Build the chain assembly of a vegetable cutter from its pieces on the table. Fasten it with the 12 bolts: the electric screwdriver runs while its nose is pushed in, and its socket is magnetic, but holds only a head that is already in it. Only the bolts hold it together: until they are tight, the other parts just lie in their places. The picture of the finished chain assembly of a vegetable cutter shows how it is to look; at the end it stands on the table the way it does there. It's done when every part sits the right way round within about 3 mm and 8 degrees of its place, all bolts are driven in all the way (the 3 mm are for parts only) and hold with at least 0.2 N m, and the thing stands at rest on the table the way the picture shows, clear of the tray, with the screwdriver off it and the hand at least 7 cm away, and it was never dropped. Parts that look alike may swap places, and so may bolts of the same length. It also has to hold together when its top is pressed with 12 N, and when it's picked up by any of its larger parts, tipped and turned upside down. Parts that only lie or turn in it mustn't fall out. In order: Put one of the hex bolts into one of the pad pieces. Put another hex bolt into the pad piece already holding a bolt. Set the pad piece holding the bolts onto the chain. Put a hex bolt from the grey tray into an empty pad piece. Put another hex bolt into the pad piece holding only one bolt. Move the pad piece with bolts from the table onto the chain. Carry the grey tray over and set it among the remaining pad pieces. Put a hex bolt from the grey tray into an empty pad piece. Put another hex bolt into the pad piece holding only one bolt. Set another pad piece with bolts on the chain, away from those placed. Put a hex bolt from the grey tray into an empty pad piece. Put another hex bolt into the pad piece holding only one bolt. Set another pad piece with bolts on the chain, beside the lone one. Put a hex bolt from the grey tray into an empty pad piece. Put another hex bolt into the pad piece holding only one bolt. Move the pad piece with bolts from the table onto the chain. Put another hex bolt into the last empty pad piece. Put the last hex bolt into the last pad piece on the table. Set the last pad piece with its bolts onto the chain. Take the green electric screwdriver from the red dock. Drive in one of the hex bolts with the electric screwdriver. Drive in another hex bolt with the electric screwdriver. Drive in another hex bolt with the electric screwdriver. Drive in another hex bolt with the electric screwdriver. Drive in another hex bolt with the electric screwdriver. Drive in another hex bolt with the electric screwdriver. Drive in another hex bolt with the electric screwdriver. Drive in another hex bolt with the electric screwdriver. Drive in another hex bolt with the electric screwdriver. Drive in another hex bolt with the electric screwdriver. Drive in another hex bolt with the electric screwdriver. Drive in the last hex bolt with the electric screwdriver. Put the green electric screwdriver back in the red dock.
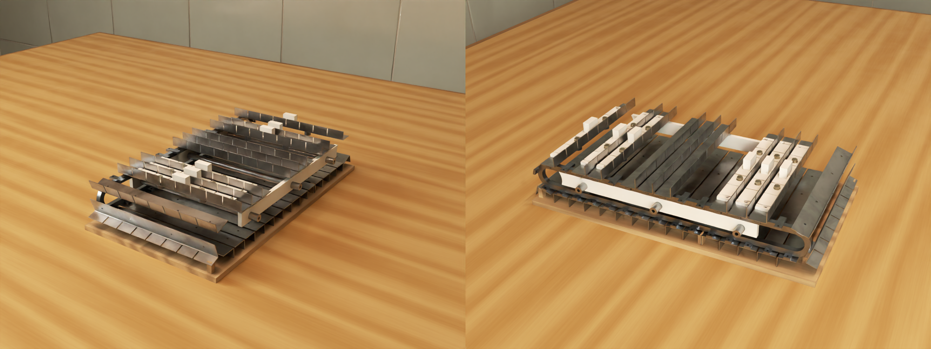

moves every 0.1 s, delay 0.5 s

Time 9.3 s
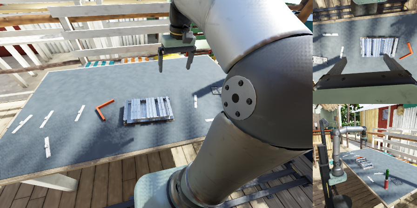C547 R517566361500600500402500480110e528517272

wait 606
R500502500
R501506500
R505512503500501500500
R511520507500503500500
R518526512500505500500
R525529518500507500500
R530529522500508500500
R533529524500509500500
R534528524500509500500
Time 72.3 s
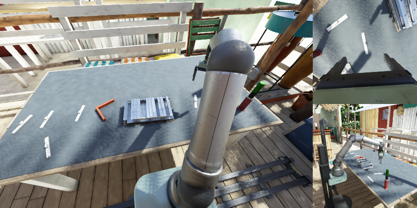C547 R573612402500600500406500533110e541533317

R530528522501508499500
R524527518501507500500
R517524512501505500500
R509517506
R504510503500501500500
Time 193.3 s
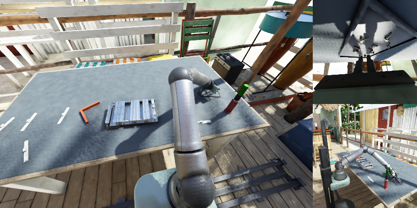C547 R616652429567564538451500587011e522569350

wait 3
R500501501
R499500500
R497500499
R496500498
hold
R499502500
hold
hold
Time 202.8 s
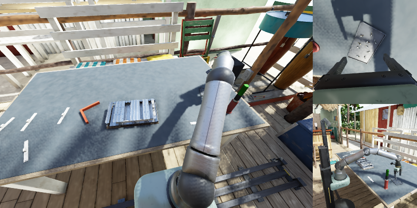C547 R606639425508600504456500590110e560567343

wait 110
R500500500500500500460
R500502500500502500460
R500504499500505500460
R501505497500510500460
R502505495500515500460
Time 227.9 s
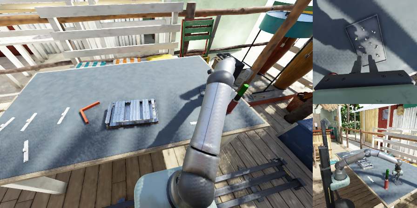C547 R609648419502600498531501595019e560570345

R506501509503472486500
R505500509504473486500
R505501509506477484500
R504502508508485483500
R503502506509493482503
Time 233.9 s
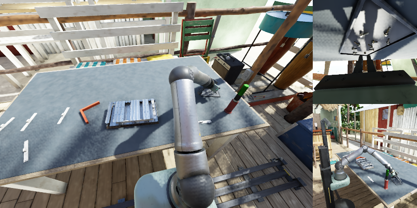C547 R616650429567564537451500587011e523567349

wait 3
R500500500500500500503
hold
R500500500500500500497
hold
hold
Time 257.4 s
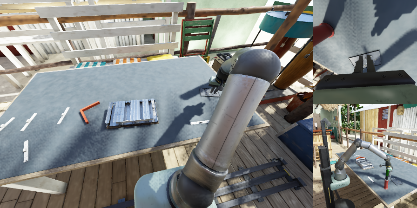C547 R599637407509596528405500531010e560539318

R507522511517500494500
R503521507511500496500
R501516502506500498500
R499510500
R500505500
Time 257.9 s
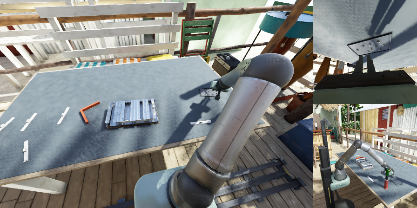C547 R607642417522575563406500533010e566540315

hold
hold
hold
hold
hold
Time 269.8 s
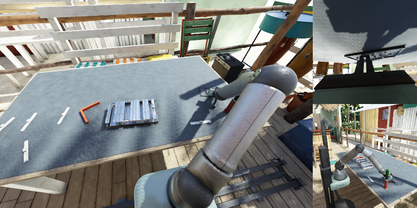C547 R609652420525564573405500532006e578549317

R480491492479500507500
R478492490476501508500
R479495486475500508500
R480497480476498507500
R482498473478496507500
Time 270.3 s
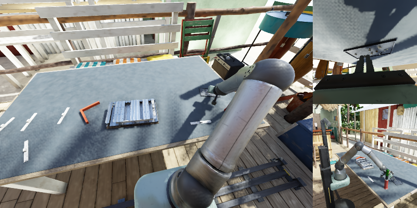C547 R605647418522573565405500532006e572544317

R482499468481493506500
R483500465484491504500
R483501463485490503500
R484502462486490503500
R485502460486490502500
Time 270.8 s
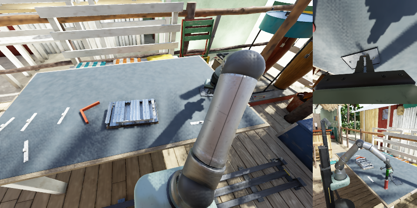C547 R593644409508597525404500529006e556541323

R485502459486490501500
R485501459486490501500
R487502459486490501500
R488503460486491500500
R490504462485492499500
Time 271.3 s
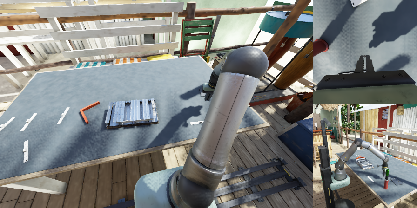C547 R584644388500600498401500511006e553537319

R493504465484493499500
R495505470485494499500
R498508479487496499500
R500509488491498499500
R500509495
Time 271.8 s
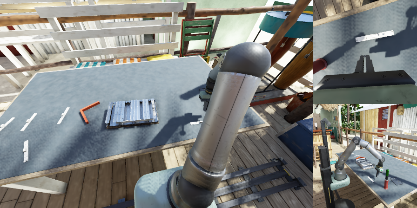C547 R576645366502596472400500494006e549534316

R500507499499500500500
R500505501
hold
hold
hold
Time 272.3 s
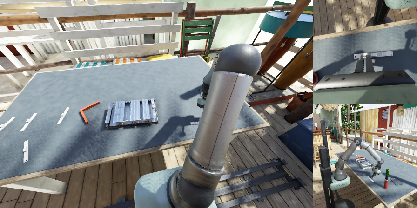C547 R575649356506589454401500487006e548536320

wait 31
R500501500
R500503500
R500505499
R500505499
R500504499
R500504500
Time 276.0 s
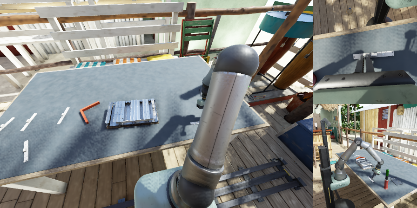C547 R575651356506589454401500487006e548537321

hold
hold
R500501500
R499501500
hold
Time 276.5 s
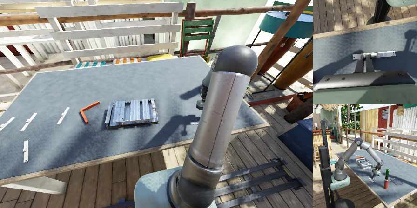C547 R575653356506589454401500487006e549538322

R499502499
R500502499
R501502499
R502502499
hold
R501502500
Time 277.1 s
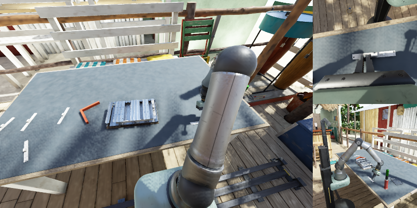C547 R575653356506589454401500487006e549538322

R499500501
hold
R498500500
R499501499
R500501499
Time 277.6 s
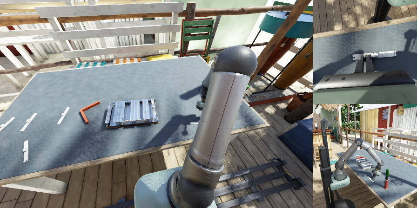C547 R576654356506589454401500487006e549538322

R501501499
hold
hold
hold
hold
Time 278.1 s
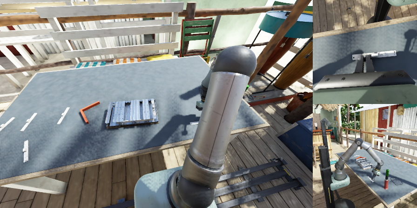C547 R575654356506589454401500487006e549538322

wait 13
R501501499500500500514
R501501499500500500504
hold
R499501500
R499500500
R499497500
R499493500
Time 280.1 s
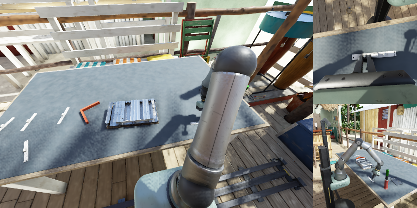C547 R575654355506589454401500487019e549538322

R500489500
R499488500502500500513
R496489499507500501500
R493491498513500502500
R490493497519500502500
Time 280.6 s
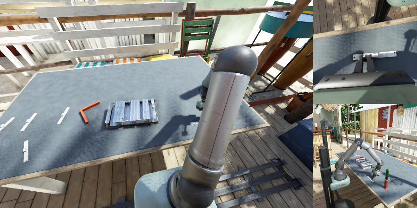C547 R575653355506589454401500487010e549538322

R488496496522499503500
R490498496520499503500
R492499497517500502500
R494500498512500502500
R496500498508500501500
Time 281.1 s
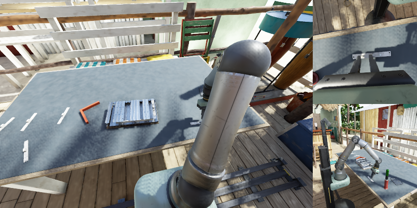C547 R572647355504596472401500487023e546530309

hold
hold
hold
hold
hold
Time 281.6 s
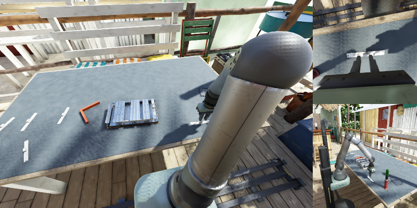C547 R569647353500600499401500487023e544523297

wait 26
R500503500
R499507500
R499510499
R500511499
R501509500
R500506500
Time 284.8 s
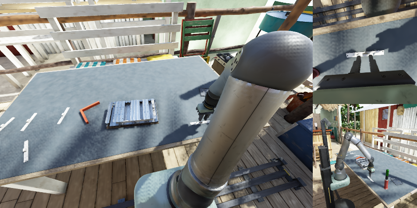C547 R568647353501600500401501487023e544523295

R500504500
hold
R500500500
R500499500500500501494
hold
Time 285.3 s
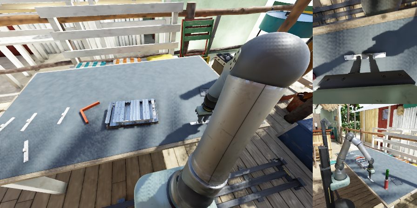C547 R568652353501600500401501487023e545524299

R500500500500500500494
hold
hold
hold
hold
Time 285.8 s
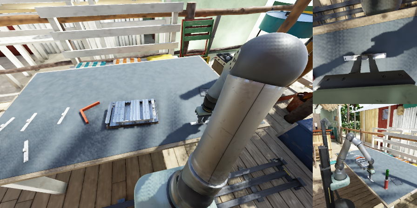C547 R568652353500600500401500487018e545525299

hold
hold
hold
hold
hold
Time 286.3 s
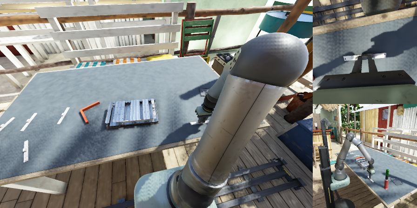C547 R568652353500600500401500487017e545525299

hold
R500499500
R500494500
R499489500
R498484501
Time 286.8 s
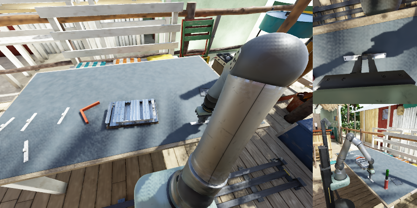C547 R568652353500600500401500487017e545525299

R494479502500497500500
R486475503500492500500
R478474504500488500500
R471477506500484500500
R466481507500482500500
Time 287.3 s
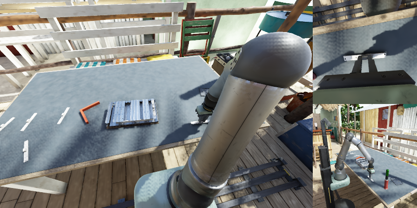C547 R568650353500600500401500487017e544524297

R464485508500481500500
R463489508500480501500
R462492509500480501500
R462493510500481500500
R463494510500480500500
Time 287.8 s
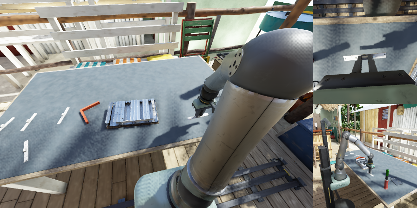C547 R558637355500600501405500469017e538520288

R463496509500480500500
R462495508500480500500
R462495508500480500500
R461497508500480501500
R461498509500480501500
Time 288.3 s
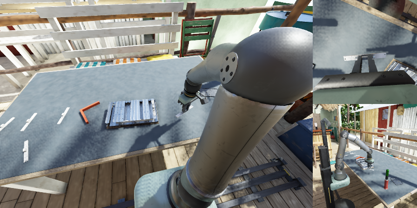C547 R538631360500600501423500436017e534519286

R462499509500480500500
R463500509500480500500e499505517
R462500509500480500500
R463501508500480501500
R463503507500481501500
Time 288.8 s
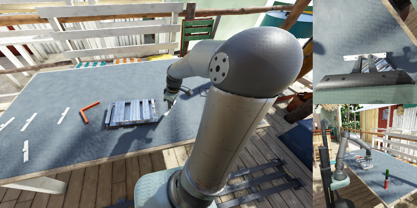C547 R514628365499600500456500410017e530521291

R468505507500483500500
R475507506500487500500
R483507504501491500500
R493508502
R498506500500499501500
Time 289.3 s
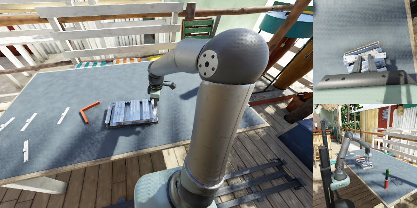C547 R493628369499600500494500400017e528524301

R500504500
R501501500500500500500
hold
hold
R500500500
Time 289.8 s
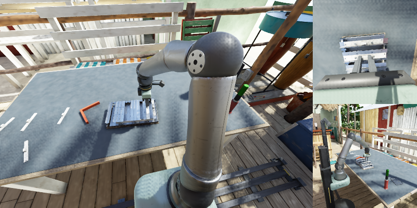C547 R484632371499600500512500401017e526527307

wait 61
R500502501
R500504502
R499505501
R499505500
R500505500
R501505500
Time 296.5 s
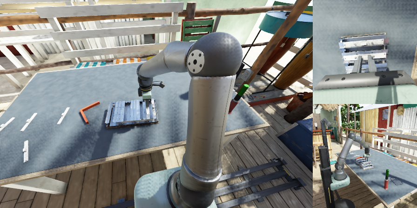C547 R484633371499600500512500401017e526527307

R501505499
R500505499
R500505500
R500504500
R500503500
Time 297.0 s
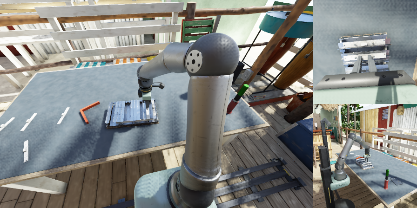C547 R484636372499600500512500401017e526528309

R500503500
R499503500
R499502500
R500502500
R500503501
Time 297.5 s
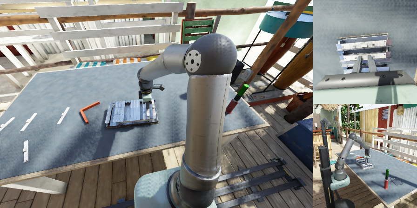C547 R484638371499600500512500401017e526528310

hold
R500500500
hold
hold
hold
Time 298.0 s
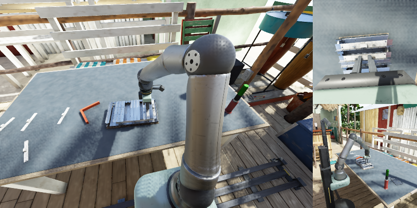C547 R484639372499600500512500401017e526528311

hold
hold
hold
hold
hold
